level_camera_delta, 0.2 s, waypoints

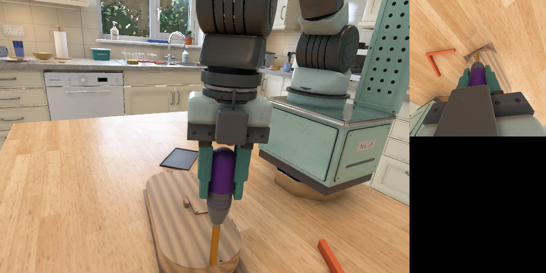R 33 178 292, 0 100 -1, -100 0 -4, 34. Camera 370, 2 35 94, 100 -7 0

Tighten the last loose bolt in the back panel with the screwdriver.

R500505501500500500466
